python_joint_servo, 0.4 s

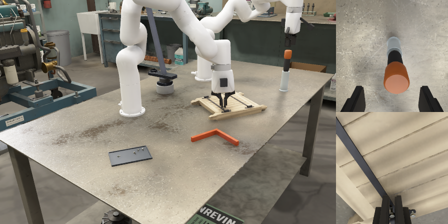R joints 21 9 11 137 -18 32 -77, 439 -107 64, 12 -8 -99, 82 57 5, 6. L joints 106 -58 -75 100 -56 97 -149, 556 384 271, 0 0 -100, -2 -100 0, 62. Camera 1088 -1303 596, -58 71 -39, 78 62 -3
right.servo_j([0.371, 0.161, 0.194, 2.394, -0.309, 0.558, -1.345])
right.gripper.move(0.006)
left.servo_j([1.843, -1.019, -1.310, 1.752, -0.975, 1.692, -2.594])
left.gripper.move(0.062)

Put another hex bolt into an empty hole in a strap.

right.servo_j([0.372, 0.165, 0.193, 2.396, -0.313, 0.553, -1.340])
right.gripper.move(0.000)
